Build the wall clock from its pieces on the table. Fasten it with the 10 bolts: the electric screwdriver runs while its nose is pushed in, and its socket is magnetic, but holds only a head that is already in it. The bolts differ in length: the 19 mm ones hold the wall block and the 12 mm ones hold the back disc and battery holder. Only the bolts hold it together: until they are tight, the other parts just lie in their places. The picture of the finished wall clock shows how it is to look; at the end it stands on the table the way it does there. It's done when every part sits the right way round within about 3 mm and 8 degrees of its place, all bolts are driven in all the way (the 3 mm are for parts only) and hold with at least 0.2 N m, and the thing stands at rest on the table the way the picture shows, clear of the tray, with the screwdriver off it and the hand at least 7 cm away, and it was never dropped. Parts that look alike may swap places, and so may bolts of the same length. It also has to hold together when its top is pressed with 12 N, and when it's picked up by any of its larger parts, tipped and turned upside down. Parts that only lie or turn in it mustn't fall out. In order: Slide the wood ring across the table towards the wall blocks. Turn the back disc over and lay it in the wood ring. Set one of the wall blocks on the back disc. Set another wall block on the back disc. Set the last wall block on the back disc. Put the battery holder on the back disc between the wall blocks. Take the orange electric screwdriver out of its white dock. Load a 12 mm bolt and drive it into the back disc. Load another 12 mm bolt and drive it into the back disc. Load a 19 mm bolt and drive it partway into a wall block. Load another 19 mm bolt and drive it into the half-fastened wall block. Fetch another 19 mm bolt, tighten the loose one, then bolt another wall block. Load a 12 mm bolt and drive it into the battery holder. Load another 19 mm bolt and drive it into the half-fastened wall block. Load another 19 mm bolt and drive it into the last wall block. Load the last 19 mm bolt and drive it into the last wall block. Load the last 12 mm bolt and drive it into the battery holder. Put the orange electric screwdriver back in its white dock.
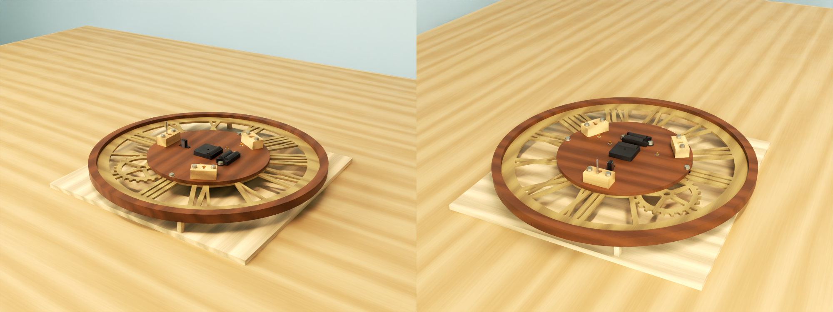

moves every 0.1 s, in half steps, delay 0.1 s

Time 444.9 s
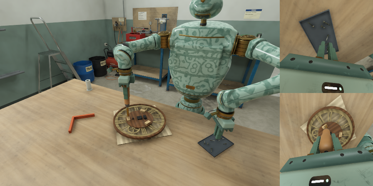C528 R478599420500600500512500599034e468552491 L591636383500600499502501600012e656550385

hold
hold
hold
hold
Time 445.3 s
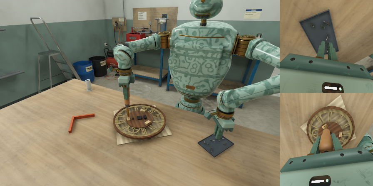C528 R478600420500600500512500599034e468552491 L591636383500600499502501600012e656550385

hold
hold
hold
hold
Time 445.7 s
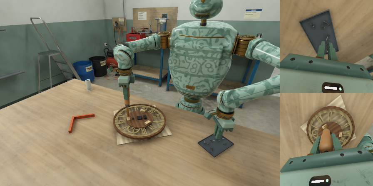C528 R478600420500600500512500599034e468552491 L591636383500600499502501600012e656550385

hold
hold
hold
hold
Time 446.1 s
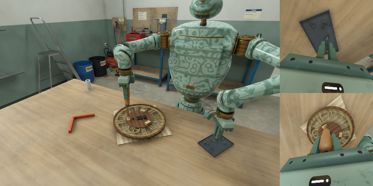C528 R478600420500600500512500599034e468552491 L591636383500600499502501600012e656550385

hold
hold
hold
hold
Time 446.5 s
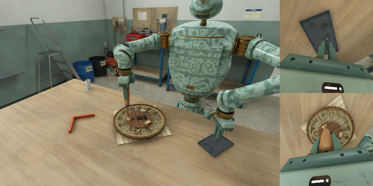C528 R478600420500600500512500599034e468552491 L591636383500600499502501600012e656550385

hold
hold
hold
hold
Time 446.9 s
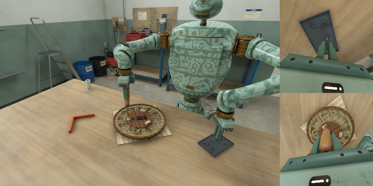C528 R478600420500600500512500599034e468552491 L591636383500600499502501600012e656550385

hold
hold
hold
hold
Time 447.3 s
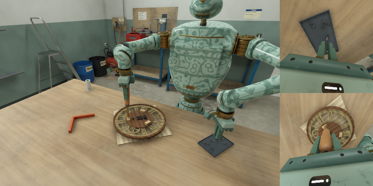C528 R478600420501600500512500599034e468552491 L591636383500600499502501600012e656550385

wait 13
L498500501
L496504501
L494510502
L493518500
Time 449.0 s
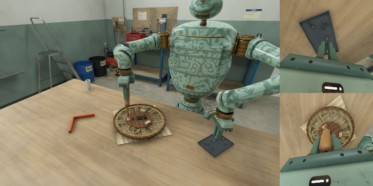C528 R478600420500600500512500599034e468552491 L590636383500600499502501600012e656550385

L490522499
L493522500
L497516499501498502500
L500510500
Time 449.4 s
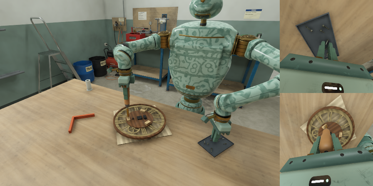C528 R478600420501600500512500599034e468552491 L589641383500600499502501600012e653553385

L500508500500500500500
hold
hold
L500500500500500500488
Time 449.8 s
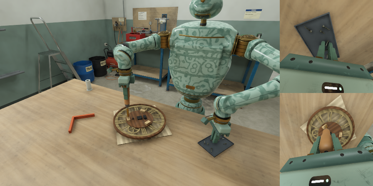C528 R478600420501600500512500599034e468552491 L589642383500600499502501600012e653554385

hold
hold
hold
hold
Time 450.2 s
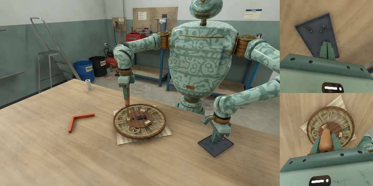C528 R478600420501600500512500599034e468552491 L589642383500600499502501600002e653554385

hold
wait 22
R501506502500498500500 L500496500
R501506502500492500500 L500492500
R500498500502490499500 L500486500
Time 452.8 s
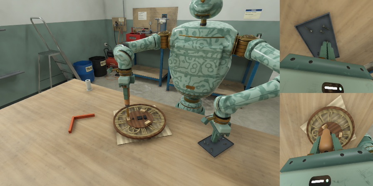C528 R478600420500600500510500599034e468552491 L589642383500600499502501600002e653554385

R499476498502494499500 L501482502
R502464499 L501482502
R503466501 L501488502
hold
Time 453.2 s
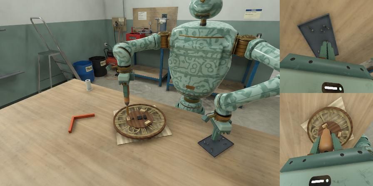C528 R478595419501600501506499600034e468549491 L589638383500600499502501600002e654552385

hold
hold
hold
hold
hold
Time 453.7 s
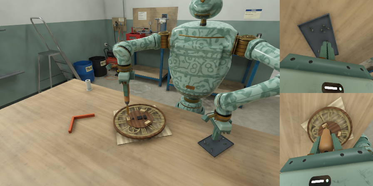C528 R478595419501600501506499600034e468549491 L589639383500600499502501600002e654552385

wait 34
R501494502 L501496502
R501488502 L498492501499500503500
R504480499 L494484502502502511500
R514474496 L486478504504504521500
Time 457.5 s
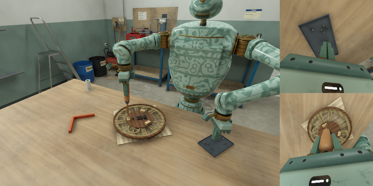C528 R478593419501600501507499600034e468548490 L588637383497600500502500600002e656551385

R528470488 L474476505505504533500
R546470479 L462478504507504546500
R565472471 L450478504508506555500
R581476463 L446476505508506559500
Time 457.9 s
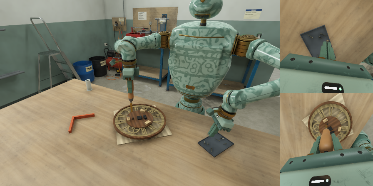C528 R488587415501600501507499600034e470544484 L580632384466594505506497600002e666555388

R589480460 L442474507508506559500
R590482459 L442474507508504562500
R590482459 L442474507506504563500
R590482459 L444474506505504562500
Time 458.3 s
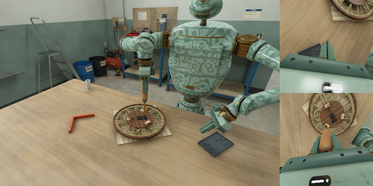C528 R505584407501600501507499600034e477541475 L569628385434574511512495599002e672561391

R587482461 L444474506505504562500
R588482463 L446472505505502562500
R590480462 L449472503504500560500
R588480463 L453474502502500554500
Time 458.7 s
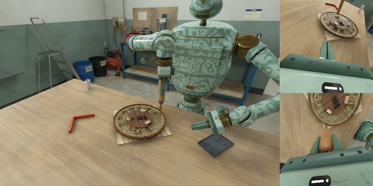C528 R524581398501600501507499600034e489537463 L558622386409539516516497599002e673577398

R584482463 L459480503503498544500
R578486465 L465488504502498532500
R567492470 L473494506502498521500
R549496477 L482496505
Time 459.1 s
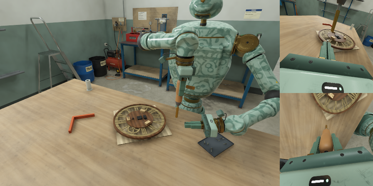C528 R542578390501600501506499600034e504533453 L549619386402511516516501599002e667595409

R531502484 L489498505
R512504492
R503504498
hold
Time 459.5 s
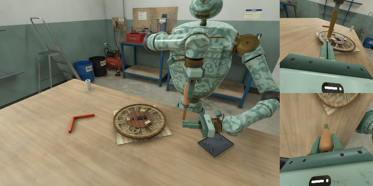C528 R548579387501600501506499600034e512534449 L547619387402509516516501599002e664598410

hold
hold
L500498500
R499498503
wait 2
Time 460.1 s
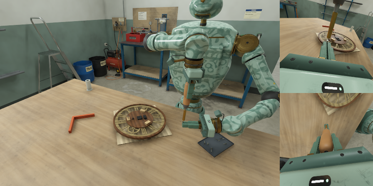C528 R548579387501600501506499600034e512534449 L547619387402509516516501599002e664598410

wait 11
R500500500
R500506500
R498508501
R498508501
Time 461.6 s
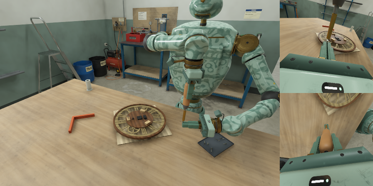C528 R547580387501600501506499600034e512535449 L547619387402509516516501599002e664598410

R501506502
R501504502500502500500
R501502502500530500500
R500498500500568500500
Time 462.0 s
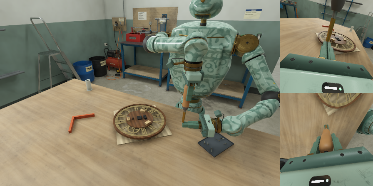C528 R547582387501600501510499600034e512535449 L547619387402509516516501599002e664598410

R500498500500588500500
R500498500500592500500
R501498502500592500500
R503498501501592502500
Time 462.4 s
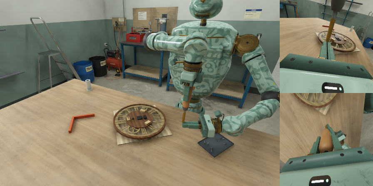C528 R547582387501600500562499579034e512532450 L547619387402509516516501599001e664598410

R503498501501592502500
R501498502500592500500
R501498502500592500500
R501498504500592500500
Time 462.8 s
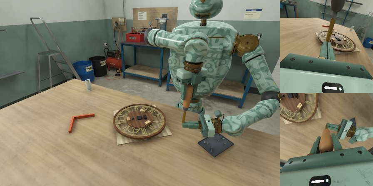C528 R547582387500600500599500512034e513525450 L547619387402509516516501599001e664598410

R501498504500592500500
R499498503502586499500
R498498501502528499500
R501498502500456500500
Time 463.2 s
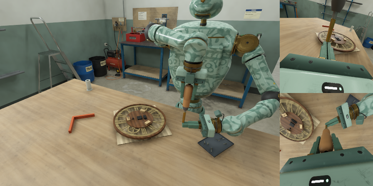C528 R547582387500600500589500455034e514522451 L547619387402509516516501599002e664598410

R501498502500418500500
R499498503500408500500
R499498503500408500500
R498498504500408500500
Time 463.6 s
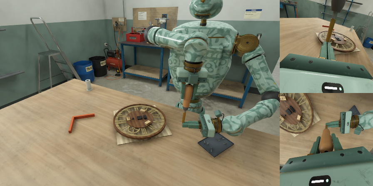C528 R547582387500600500599500510034e512527450 L547619387402509516516501599002e664598410

R498500504500408500500
R498500501500408500500
R498498501500408500500
R500498500500408500500
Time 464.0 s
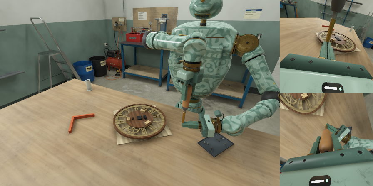C528 R547582387501600500570499571034e511533450 L547619387402509516516501599002e664598410

R502498503498408501500
R502498503498410501500
R502498503498438501500
R501498502500476500500
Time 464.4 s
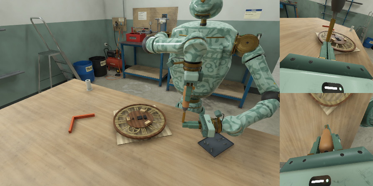C528 R547582387501600500517500599034e511537449 L547619387402509516516501599001e664598410

R500498500
hold
hold
hold
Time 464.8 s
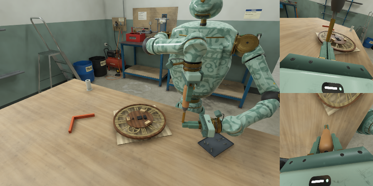C528 R547582387501600500506500600034e511538449 L547619387402509516516501599002e664598410

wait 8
R499496503
R499494503
hold
hold
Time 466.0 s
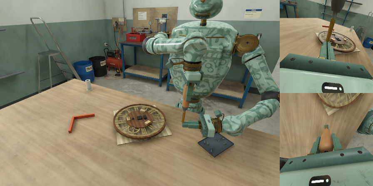C528 R547582387501600500506500600034e511538449 L547619387402509516516501599002e664598410

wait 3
L501500502500500500514
L501500502500500500506
hold
R501490502
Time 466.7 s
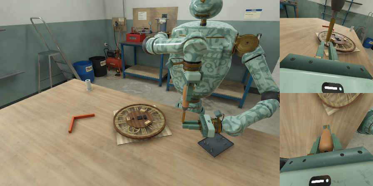C528 R547582387501600500506500600034e511538449 L547619387402509516516500599006e664598410

R503484501
R503476501
R501472502
R500474500
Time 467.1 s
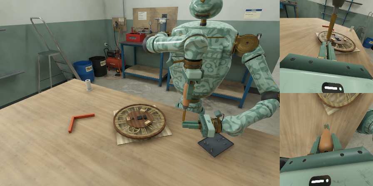C528 R547579387501600500506500600034e512535449 L547619387402509516516501599006e664598410

R500480500
hold
hold
hold
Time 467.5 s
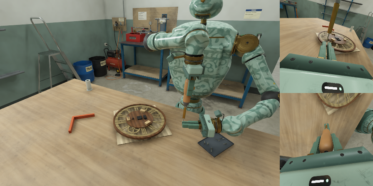C528 R547576387501600500506500600034e512533449 L547619387402509516516501599006e664598410

hold
hold
hold
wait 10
R499496503 L501500502500500500506
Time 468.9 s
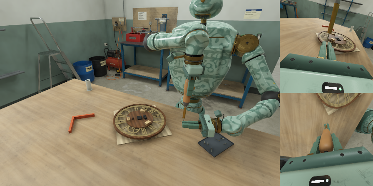C528 R547576387501600500506500600034e512534449 L547619387402509516516501599006e664598410

R495494503 L507498500502500499500
R487494506 L513498498505500497500
R471496514 L522500497512498489500
R452502522 L528502498519496482500
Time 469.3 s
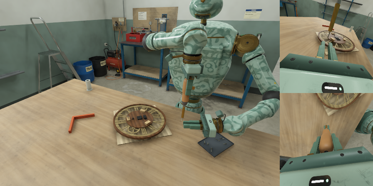C528 R545575387501600500506500600034e511533450 L549619387402510516516497599012e665597410

R431508529 L529506500530496473500
R417514534 L532510501538492467500
R409518537 L532512501540488463500
R407520538 L529512504542486462500
